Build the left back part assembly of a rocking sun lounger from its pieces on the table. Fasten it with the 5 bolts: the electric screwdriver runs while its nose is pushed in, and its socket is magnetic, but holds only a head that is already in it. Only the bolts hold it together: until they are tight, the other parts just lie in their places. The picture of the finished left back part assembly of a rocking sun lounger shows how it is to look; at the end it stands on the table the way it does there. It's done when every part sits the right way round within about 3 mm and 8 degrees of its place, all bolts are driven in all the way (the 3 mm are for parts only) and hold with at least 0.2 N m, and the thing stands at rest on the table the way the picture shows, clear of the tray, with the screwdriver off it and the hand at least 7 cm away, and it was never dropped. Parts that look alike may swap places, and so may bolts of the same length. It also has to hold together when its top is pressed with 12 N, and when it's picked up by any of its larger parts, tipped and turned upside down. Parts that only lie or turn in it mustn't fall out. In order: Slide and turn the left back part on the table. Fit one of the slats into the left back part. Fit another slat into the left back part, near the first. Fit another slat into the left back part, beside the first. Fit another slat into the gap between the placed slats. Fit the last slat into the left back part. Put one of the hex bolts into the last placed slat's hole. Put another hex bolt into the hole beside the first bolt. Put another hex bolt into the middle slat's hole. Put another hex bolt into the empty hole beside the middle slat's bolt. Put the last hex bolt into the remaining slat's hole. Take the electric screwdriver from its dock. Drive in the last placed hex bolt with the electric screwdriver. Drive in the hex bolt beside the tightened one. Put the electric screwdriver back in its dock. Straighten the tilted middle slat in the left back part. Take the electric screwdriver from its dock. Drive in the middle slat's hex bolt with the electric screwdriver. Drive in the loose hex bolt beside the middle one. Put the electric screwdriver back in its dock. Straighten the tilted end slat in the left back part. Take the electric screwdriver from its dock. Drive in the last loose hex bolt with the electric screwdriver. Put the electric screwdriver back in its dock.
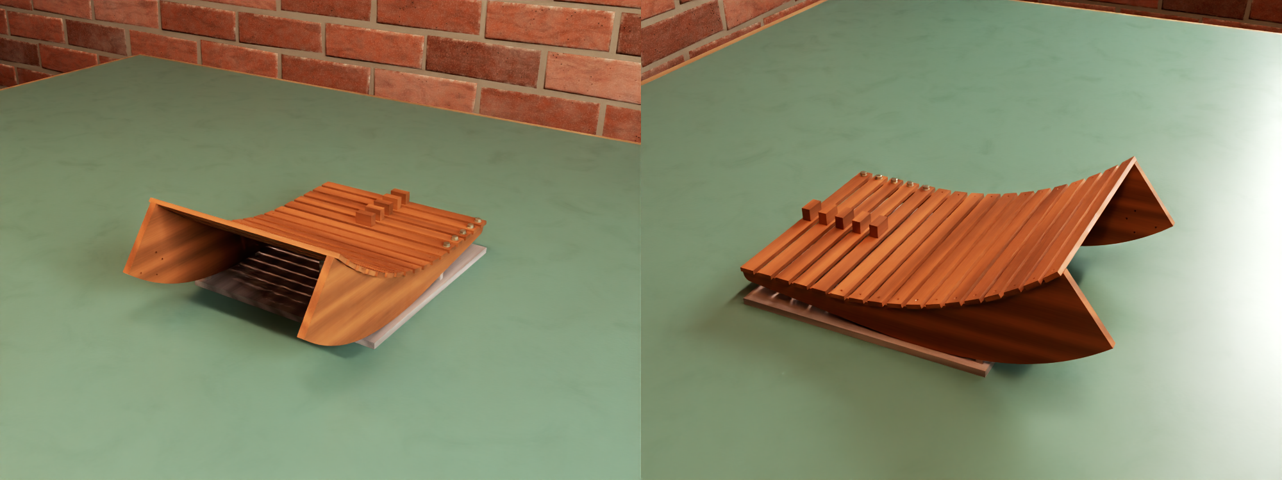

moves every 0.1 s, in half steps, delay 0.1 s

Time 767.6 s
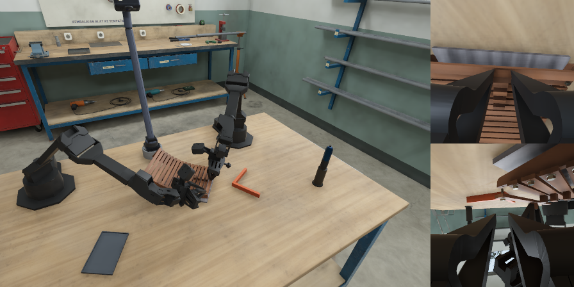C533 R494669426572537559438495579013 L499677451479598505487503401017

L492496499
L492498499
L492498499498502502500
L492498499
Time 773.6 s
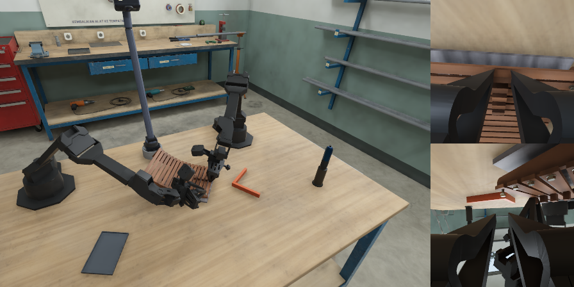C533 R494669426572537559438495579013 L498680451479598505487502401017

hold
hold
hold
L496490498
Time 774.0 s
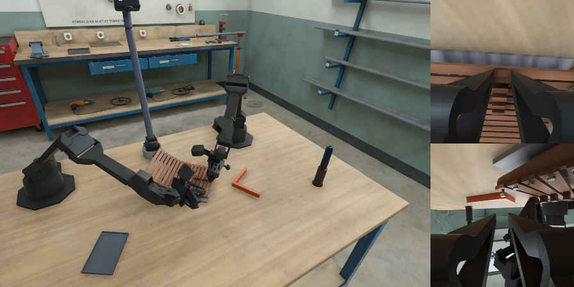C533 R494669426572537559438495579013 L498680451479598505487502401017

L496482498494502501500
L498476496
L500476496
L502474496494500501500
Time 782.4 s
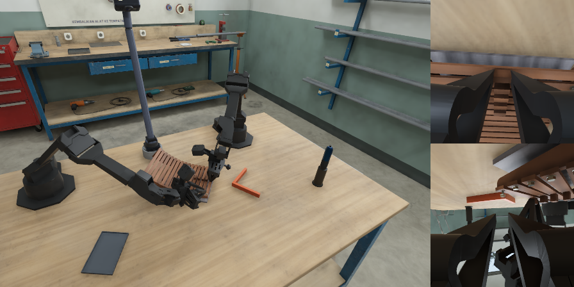C533 R494669426572537559438495579013 L499680451479598505487502401017

hold
hold
hold
hold
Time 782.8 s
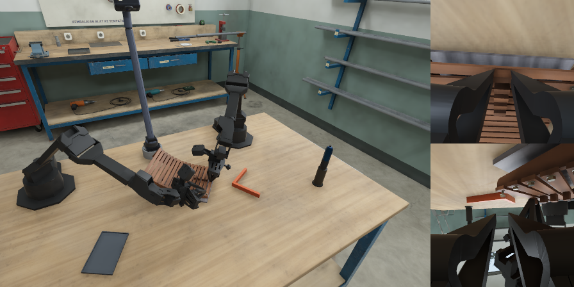C533 R494669426572537559438495579013 L499680451479598505487502401017

hold
hold
hold
hold
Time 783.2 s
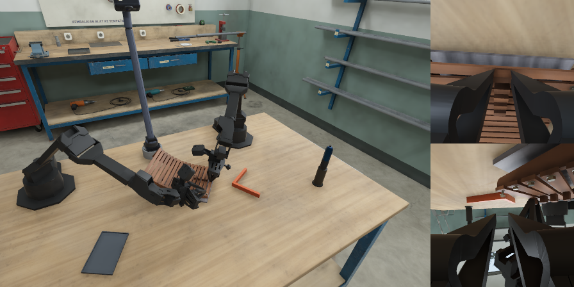C533 R494669426572537559438495579013 L499680451479598505487502401017

hold
hold
hold
hold
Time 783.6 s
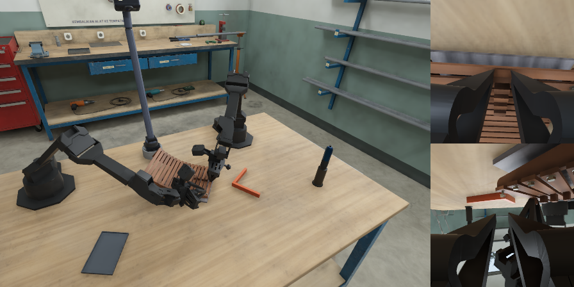C533 R494669426572537559438495579013 L499680451479598505487502401017

hold
hold
hold
hold
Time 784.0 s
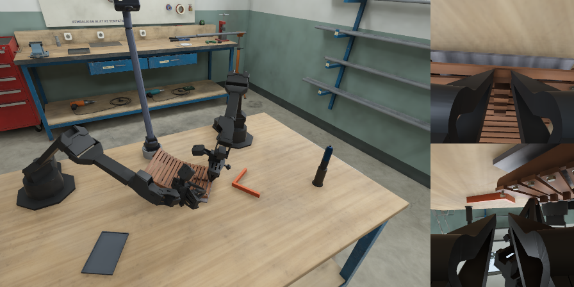C533 R494669426572537559438495579013 L499680451479598505487502401017

hold
hold
hold
hold
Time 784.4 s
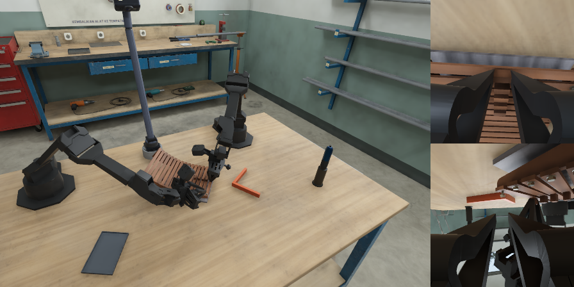C533 R494669426572537559438495579013 L499680451479598505487502401017

hold
hold
hold
hold
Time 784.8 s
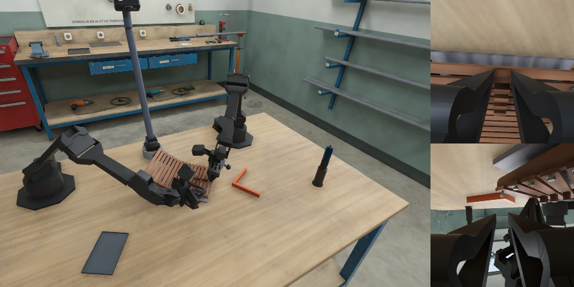C533 R494669426572537559438495579013 L499680451479598505487502401017

hold
hold
hold
hold
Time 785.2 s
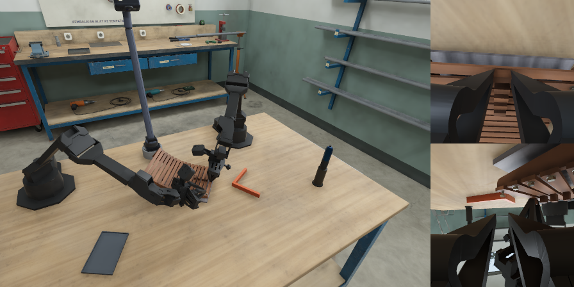C533 R494669426572537559438495579013 L499680451479598505487502401017

hold
hold
hold
hold
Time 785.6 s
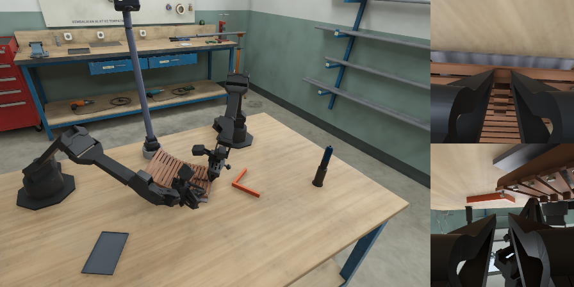C533 R494669426572537559438495579013 L499680451479598505487502401017

hold
hold
hold
hold
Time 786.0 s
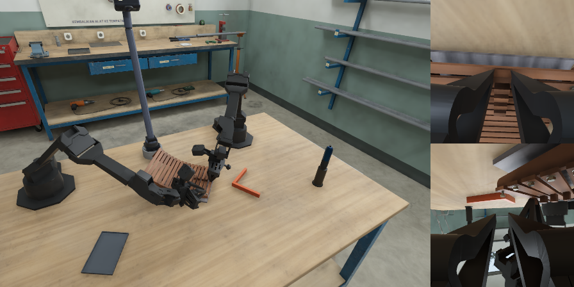C533 R494669426572537559438495579013 L499680451479598505487502401017

hold
L497480490
L497480490494500501515
L495480490494500501513
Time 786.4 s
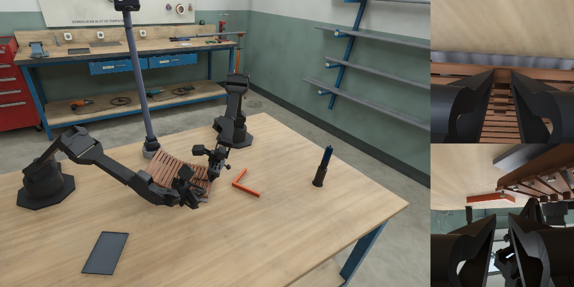C533 R494669426572537559438495579013 L499680451479598505487502401021

hold
hold
L497474488
L499460484492498503500
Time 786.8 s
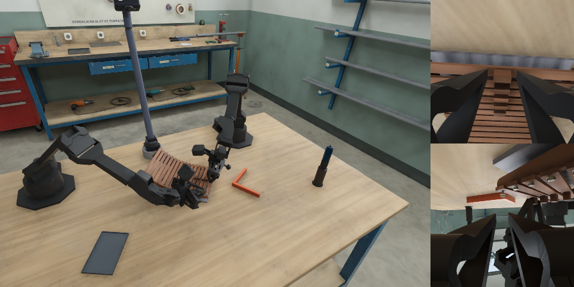C533 R494669426572537559438495579013 L499680451479598505487502401031

L504444480490498503500
L506432478
L508426481
L507428483
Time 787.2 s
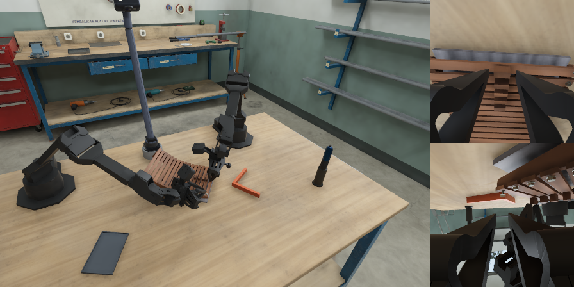C533 R494669426572537559438495579013 L499676451479598505487502401030

L505434486
L503444486
hold
hold
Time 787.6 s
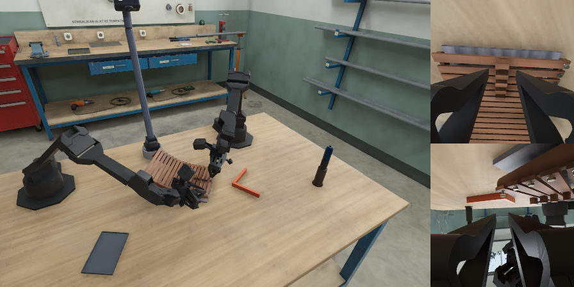C533 R494669426572537559438495579013 L500672451479598505486502401030

hold
hold
hold
hold
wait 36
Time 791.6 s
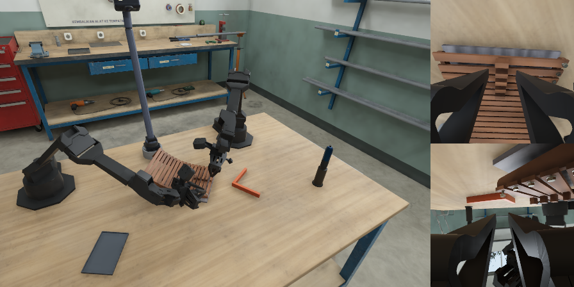C533 R494669426572537559438495579013 L500671451479598505486502401030

hold
hold
hold
hold
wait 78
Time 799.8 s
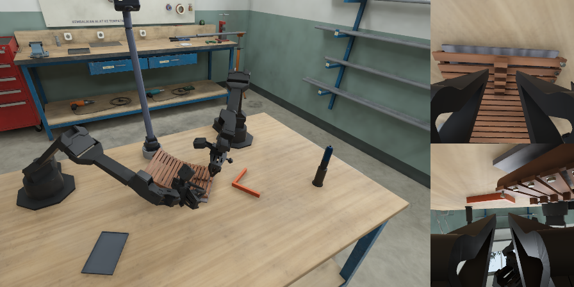C533 R494670426572537559438495579013 L500671450479598504487501401030

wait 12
R506450504498502496500 L503456488492496501500
R507426513498504498500 L507436489492492501500
R511418533497516510500 L529408490494478499500
R519418560494528520495 L555384493496460496500
R523426580490536527500 L587374493499440492500
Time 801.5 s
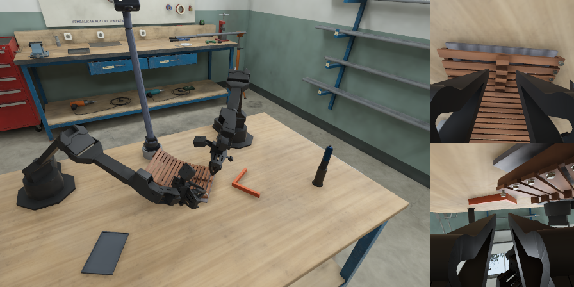C533 R494668426572540556441492581013 L501668451479598505490502401030

R527434589488536525495 L607372495501424490505
R525436578486534521500 L617380498501416488500
R523438562487532517495 L618388500503414486506
R524450548485530515500 L618402502501412486500
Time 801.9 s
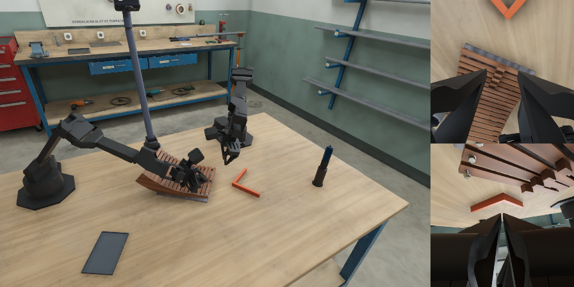C533 R497666439571558538464483592000 L517652451484599503533508406036

R524468544485528513500 L618414504499412486507
R524478548485528515500 L620428506497412486500
R526490554485530515500 L622440506497412486507
R525496560487532517500 L622456506497412486500
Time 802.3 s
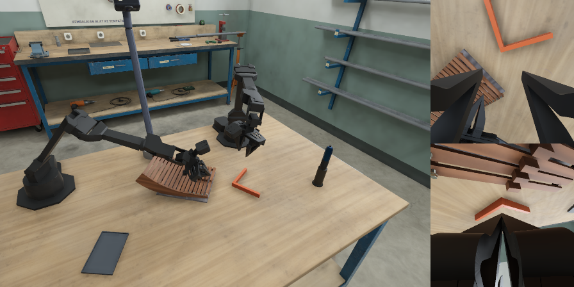C533 R498666445569568524481484597000 L533644453491600502569508428043

R526492566485536517500 L620472504497412486504
R526486566487540517500 L620478502495412486500
R524482566487544515500 L622476502493412485500
R517492556489536511500 L626476503491412485500
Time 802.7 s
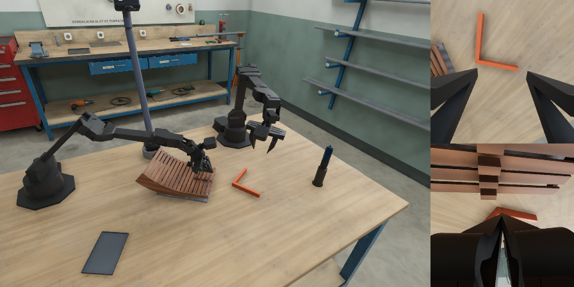C533 R501671455561579504508489599000 L553641455498600502597502476054

R511508541492522505500 L628478503491412485500
R508510525494510501500 L626476503489412485500
R507498507 L626474505487412485505
L624470506487412483500
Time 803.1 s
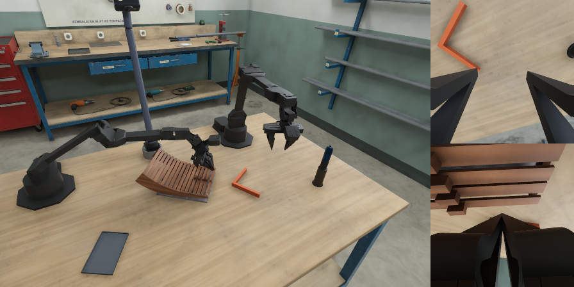C533 R502677462555583493520496598000 L572640457505600501597495524054

R510470501501502492500 L624466506485410483500
R510468503 L624462506483412485497
L624458508483412485500
L628454509481412484500
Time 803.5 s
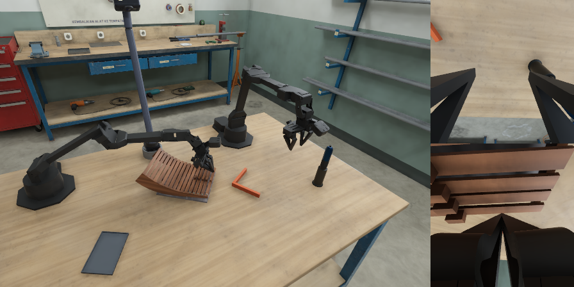C533 R502677462554584492521496598000 L588638458512599501577491563056

L630450509479412484500
L626450509477416484500
L622450508477420486500
L598464508481436488500
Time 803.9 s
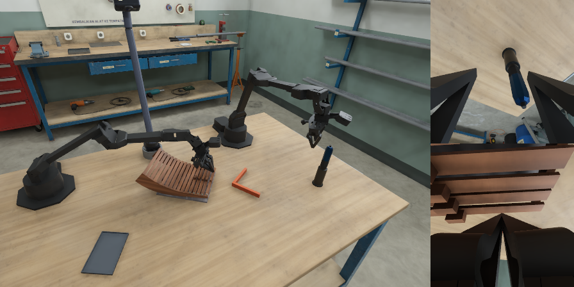C533 R502677462554584491521496598000 L607634460519598500538493592056

L565480510485458489500
L536490507489478491500
hold
hold
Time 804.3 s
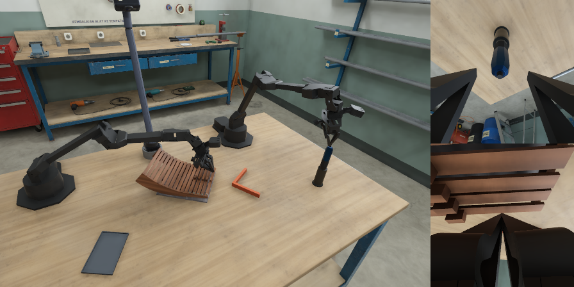C533 R502677462554584491521496598000 L620632462524597499510499600056

hold
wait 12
R510458499501502490500
R513446491501502486500
R513448489
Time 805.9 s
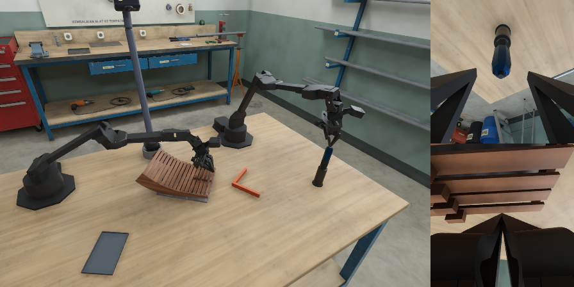C533 R502677462554583491521496598000 L620633461524597498509499600056

R511456489501502490500
R511452489
hold
hold
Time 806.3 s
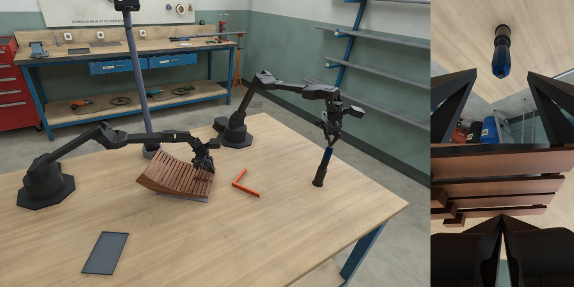C533 R502679461555583491521496598000 L620633461524597498509499600056

hold
hold
hold
hold
hold
hold
hold
hold
hold
hold
hold
hold
hold
hold
hold
hold
hold
R511450493
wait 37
R509454493
R509466493501502492500
R509474493501502494500
